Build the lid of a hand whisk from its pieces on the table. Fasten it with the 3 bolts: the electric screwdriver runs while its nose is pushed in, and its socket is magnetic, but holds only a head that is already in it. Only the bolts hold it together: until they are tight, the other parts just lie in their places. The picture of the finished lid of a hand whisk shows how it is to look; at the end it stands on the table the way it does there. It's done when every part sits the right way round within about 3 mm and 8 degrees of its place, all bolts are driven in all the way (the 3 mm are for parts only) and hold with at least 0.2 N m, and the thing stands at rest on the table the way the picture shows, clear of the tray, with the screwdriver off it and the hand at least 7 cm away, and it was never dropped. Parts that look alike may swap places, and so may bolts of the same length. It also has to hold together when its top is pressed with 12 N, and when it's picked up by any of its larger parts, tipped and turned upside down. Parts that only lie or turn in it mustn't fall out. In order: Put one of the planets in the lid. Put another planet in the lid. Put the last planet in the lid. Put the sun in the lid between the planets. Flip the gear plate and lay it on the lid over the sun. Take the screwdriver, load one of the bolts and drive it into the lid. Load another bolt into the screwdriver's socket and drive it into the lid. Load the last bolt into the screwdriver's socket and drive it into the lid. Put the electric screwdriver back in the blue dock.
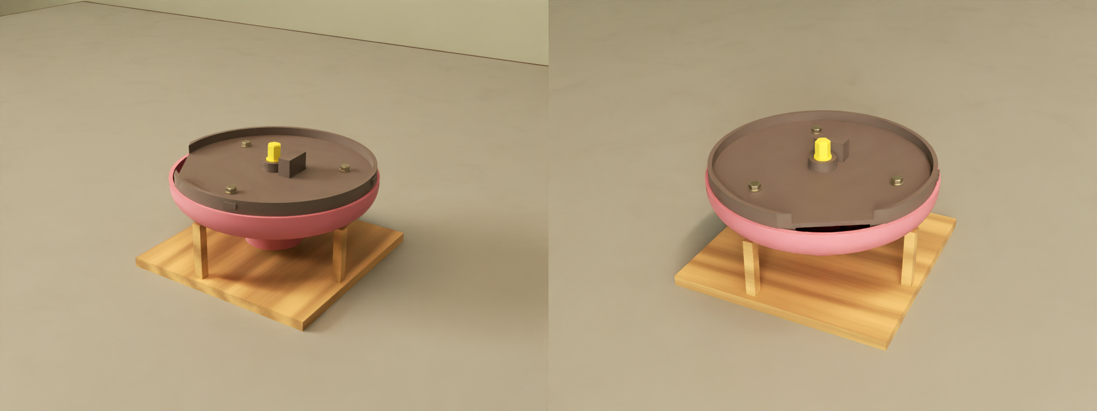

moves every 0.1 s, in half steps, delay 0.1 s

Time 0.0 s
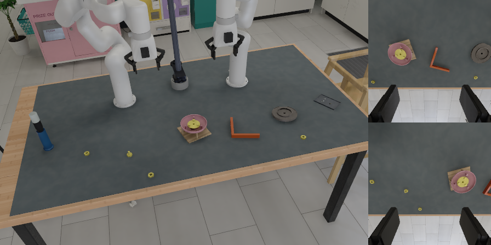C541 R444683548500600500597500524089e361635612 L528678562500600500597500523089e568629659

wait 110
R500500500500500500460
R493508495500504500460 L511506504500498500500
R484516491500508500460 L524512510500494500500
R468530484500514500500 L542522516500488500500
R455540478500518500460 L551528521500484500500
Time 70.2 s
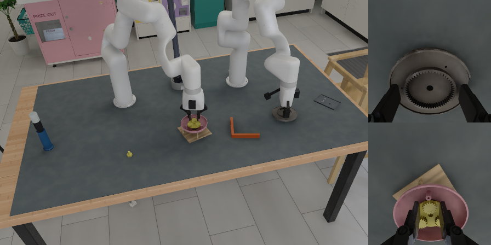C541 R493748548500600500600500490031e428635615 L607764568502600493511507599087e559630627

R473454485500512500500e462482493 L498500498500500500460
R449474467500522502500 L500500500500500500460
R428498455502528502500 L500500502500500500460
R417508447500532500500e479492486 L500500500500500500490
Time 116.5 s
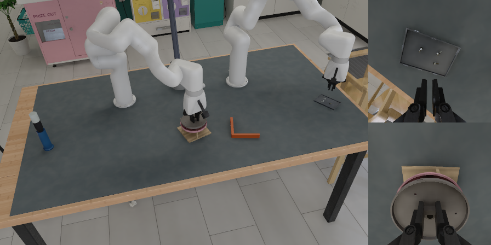C541 R494746540498600503415500448017e405638571 L671749598499600499410500544008e596639654

R500508498e493510483
R504508501
R502504498e495510485
R500504500
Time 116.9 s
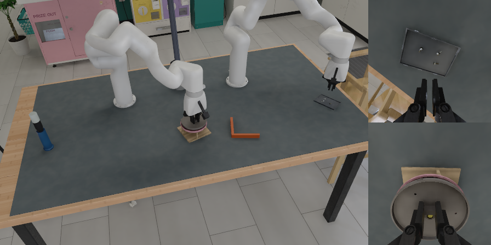C541 R494748540498600503415500448017e404640567 L671749598499600499410500544008e596639654

Re491508487
hold
hold
hold
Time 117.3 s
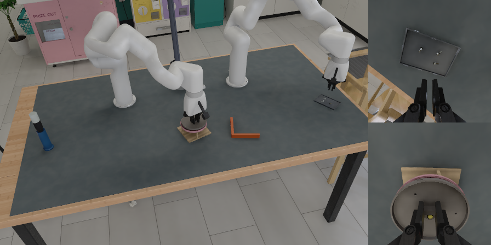C541 R494748540499600503415501448017e403641566 L671749598499600499410500544008e596639654

hold
hold
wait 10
R500502500
R500504500
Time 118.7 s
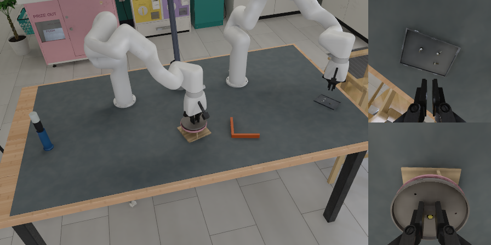C541 R494748540499600503415501448017e403641566 L671749598499600499410500544008e596639654

hold
hold
hold
R498504500500504502500
R498504500500506502500
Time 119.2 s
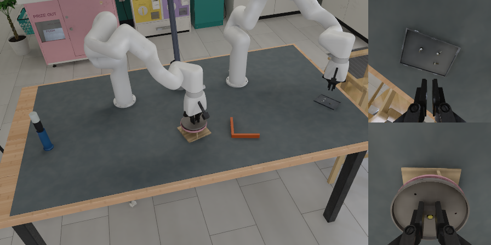C541 R494748540499600503414500449017e403641566 L671749598499600499410500544008e596639654

R498504500500508502500
R498504500500508502500
R498504498500506502500
hold
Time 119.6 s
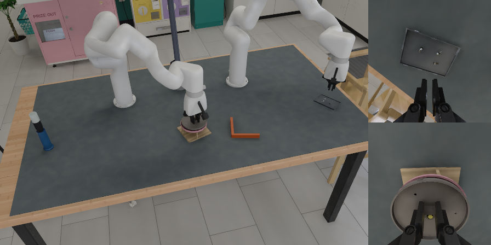C541 R494748540498600503412500453017e404641566 L671749598499600499410500544008e596639654

R498504498500498500500
R496504499500496500500
R494502499500494500500
R494504501500492502500
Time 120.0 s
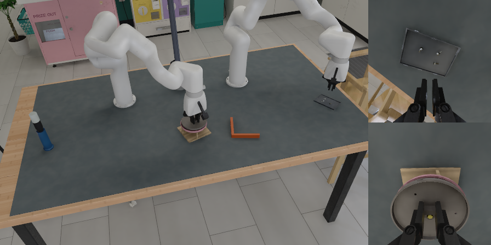C541 R493748540498600503413500450017e403641566 L671749598499600499410500544008e596639654

R498502500500492500500
R498504500500498500500
hold
R498504500500504502500
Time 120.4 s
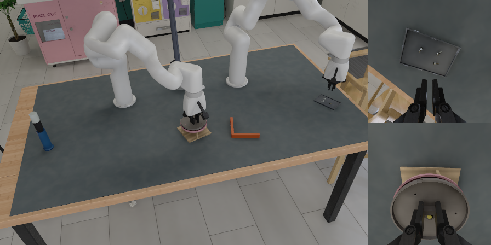C541 R493748540499600503415501448017e403641566 L671749598499600499410500544008e596639654

R498504500500506502500
R498504500500506502500
R498502498500506502500
R498504498500506502500
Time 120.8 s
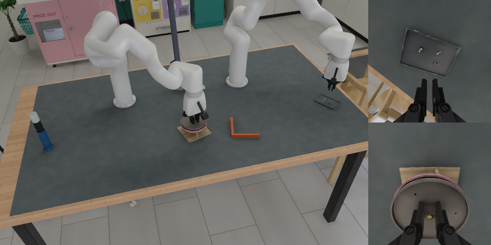C541 R493748540498600503413500451017e403640566 L671749598499600499410500544008e596639654

R498504498500506500500
R498504500500502500500
R498502500500498500500
R500502502500494502500
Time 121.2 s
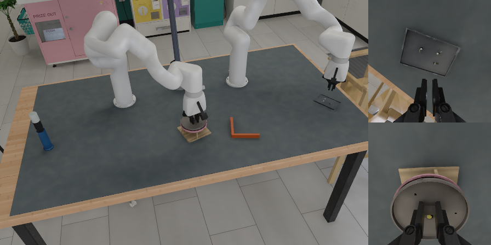C541 R493748540499600503412500453017e403640566 L671749598499600499410500544008e596639654

R501504504502492500500
R503504506502492500500
R501504504500494500500
hold
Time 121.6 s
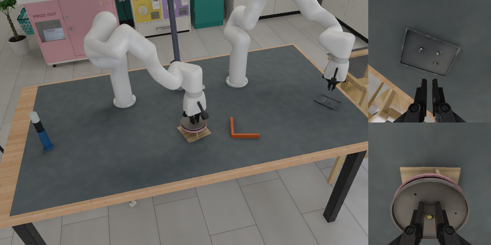C541 R493748540498600503414500448017e403641566 L671749598499600499410500544008e596639654

R501502504500500502500
R501502504502504502500
R501504504502506500500
R498504502502506500500
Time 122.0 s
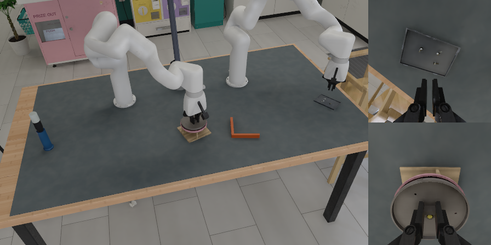C541 R493748540498600503413500450017e403641566 L671749598499600499410500544008e596639654

hold
R498502502500504502500
R498504502500506502500
R498504502500502502500
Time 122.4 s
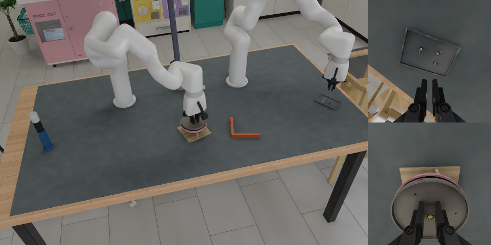C541 R493748540498600503412500453017e403640566 L671749598499600499410500544008e596639654

hold
R498504502500496500500
R500504502502494500500
hold
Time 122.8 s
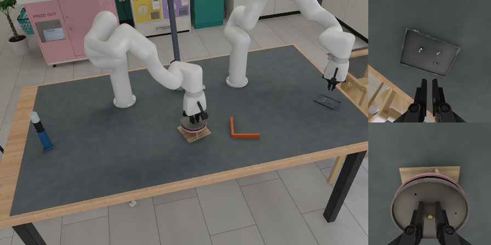C541 R493748540499600503413500451017e403640566 L671749598499600499410500544008e596639654

hold
hold
hold
Re458552431
hold
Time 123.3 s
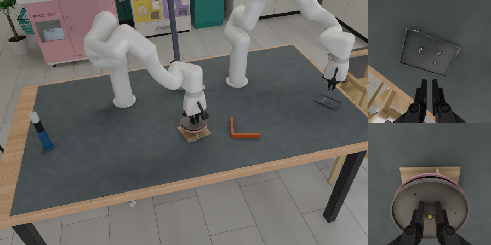C541 R494748541499600503413500450017e400644561 L671750598499600499410500544008e596640654

hold
R500504502
L500500500
hold
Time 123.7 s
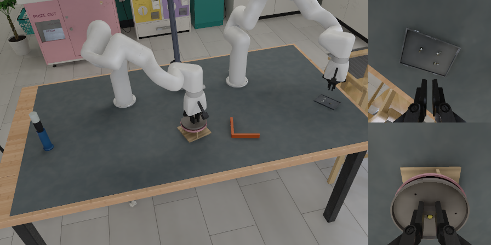C541 R493748540499600504413501451017e398647557 L671749598499600499410500544008e596639654

hold
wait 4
R500504498501496504500
R504504497503494504500
R504504497503494504500
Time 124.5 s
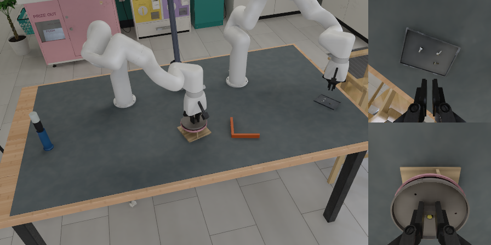C541 R494748540497600504414500449017e398648557 L671749598499600499410500544008e596639654

R500502500500496502500
hold
R500502500500504500500
R500504500500508502500
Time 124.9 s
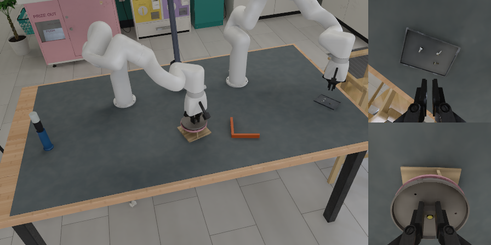C541 R494748540497600505415500448017e399648556 L671749598499600499410500544008e596639654

R500502500500508502500
R498502498500508500500
R498504498500506500500
hold
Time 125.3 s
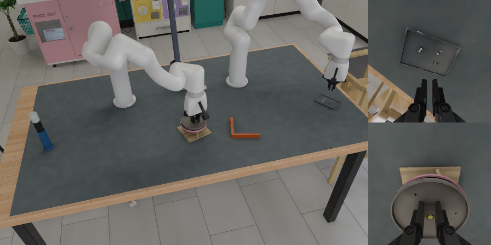C541 R494748540496600505412499452017e399648557 L671749598499600499410500544008e596639654

R500502500500498500500
R498502500500494500500
R496502501500492500500
R496502499500492500500
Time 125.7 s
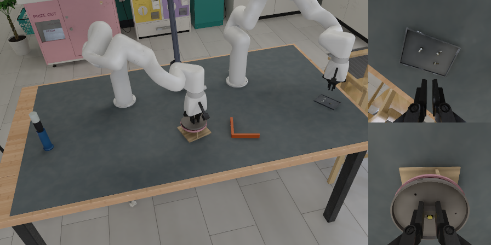C541 R494748540496600505414499449017e399648556 L671749598499600499410500544008e596640654

R498502498500494500500
R498504500500498500500
R498504500500502500500
R498504498500504500500
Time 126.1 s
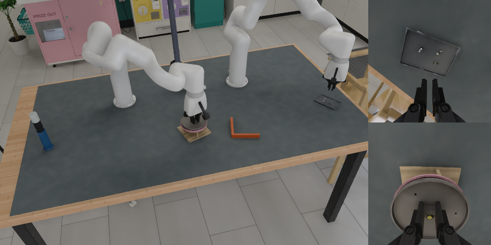C541 R494748540497600505415500448017e398648556 L671749598499600499410500544008e596640654

R498504498500506500500
R498502498500506500500
R498502498498506500500
R498504498498506502500
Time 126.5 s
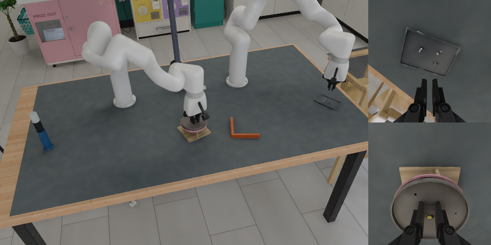C541 R493748540497600505413500451017e398648557 L671749598499600499410500544008e596640654

R498504498500506502500
R498504498500502500500
R498502498500498500500
R498502502500494500500
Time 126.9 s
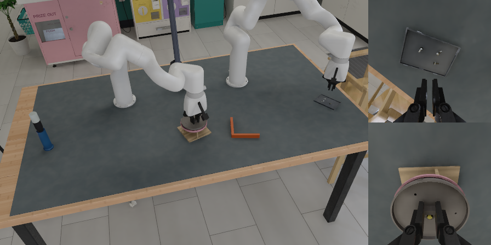C541 R493748540497600505412499452017e399648557 L671749598499600499410500544008e596640654

R501504504500492500500
R501504504500492500500
R501504504500494500500
hold
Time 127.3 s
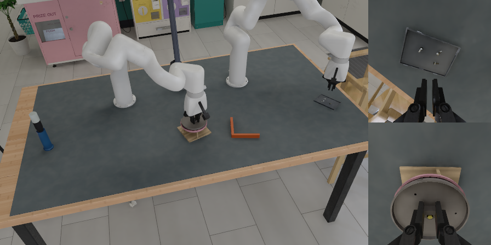C541 R494749540496600504415499448017e399648556 L671749598499600499410500544008e596640654

R498502502502500500500
R498502502502504500500
R498502502500506500500
R498504502500506500500
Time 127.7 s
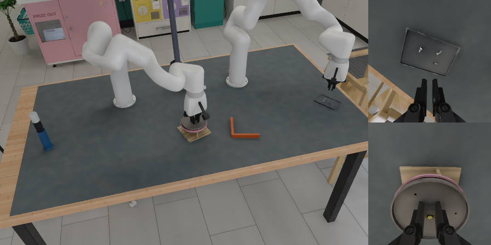C541 R494749540497600504414499449017e399648557 L671749598499600499410500544008e596640654

hold
R498504502502504502500
R498504502502506502500
hold
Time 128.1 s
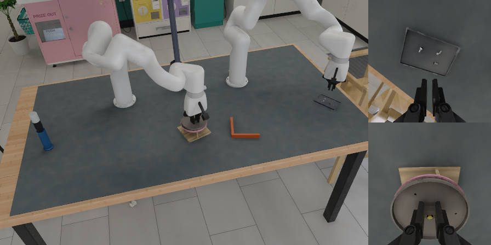C541 R494749540496600505412499452017e399648557 L671749598499600499410500544008e596640654

R499504504500498500500
R499504504500496500500
R499504504502496500500
R499504504502496500500
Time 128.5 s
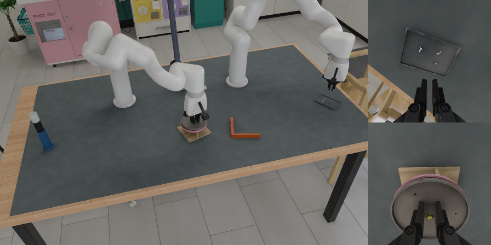C541 R494749540496600504413499451017e399648557 L671749598499600499410500544008e596640654

hold
hold
hold
Re491512487
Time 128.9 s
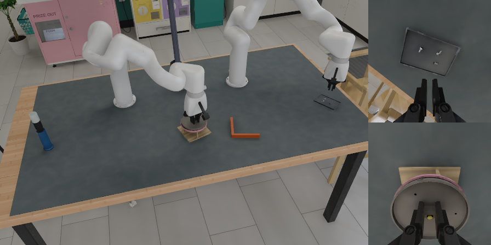C541 R494749540496600504413499450017e399648557 L671749598499600499410500544008e596640654

hold
hold
hold
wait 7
R498504500501500496500
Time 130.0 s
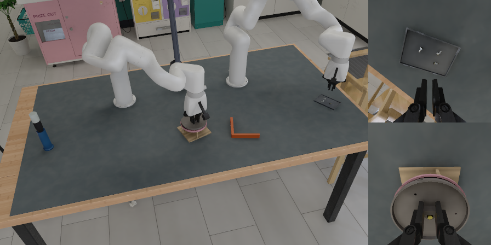C541 R494749540496600504414499450017e398649555 L671749598499600499410500544008e596640654

R496504501503498493500
R496504501503496495500
R498504500502494498500
R498504500500498500500
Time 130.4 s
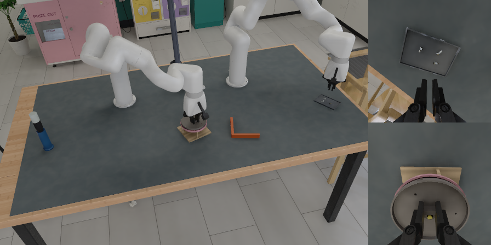C541 R493749540499600505415502448017e396649555 L671749598499600499410500544008e596640654

R498504500500502500500
R500498500500504500500
R500500500500504500500
R502502500500506500500
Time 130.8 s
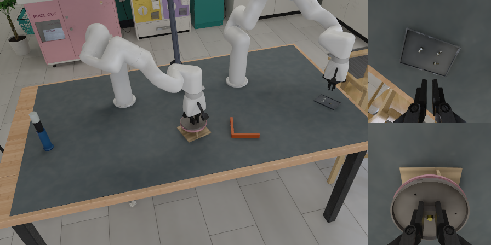C541 R493749540499600505414502450017e396649555 L671749598499600499410500544008e596640654

R502502500500506500500
R500502498500506500500
R500504498500504500500
R500504500500500500500
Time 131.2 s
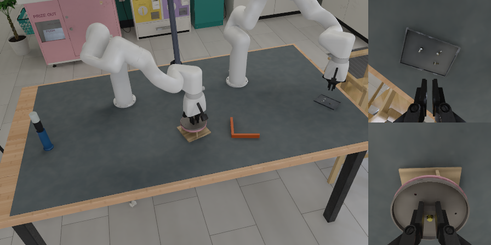C541 R493750540499600505412501453017e397649555 L671749598499600499410500544008e596640654

R500504500500496500500
R500504502500494500500
R503502506502492500500
R503502506502492500500
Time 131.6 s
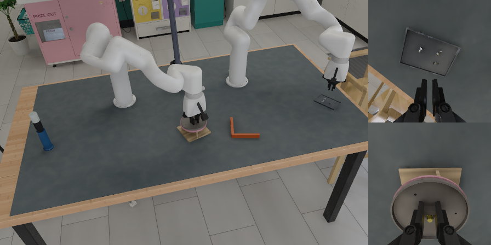C541 R493750541499600504414501450017e397649555 L671749598499600499410500544008e596640654

R503504504502492500500
R503504504502496500500
R503502504502502500500
R503502504502504500500
